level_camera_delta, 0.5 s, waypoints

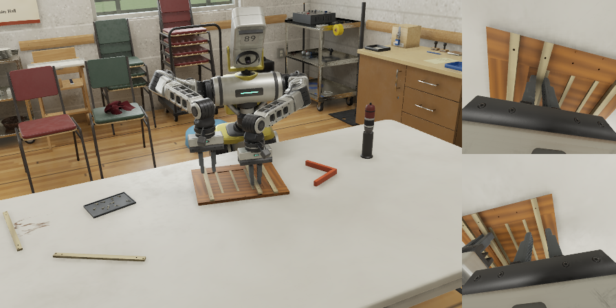R -109 633 1363, 0 100 1, -99 0 -17, 26. L 50 705 1398, 0 100 -1, -99 0 -16, 13. Base. Camera 734, -2 39 92, 100 5 0

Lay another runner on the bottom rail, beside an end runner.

R499499500501500500500 L500504500500500500487 B500500500
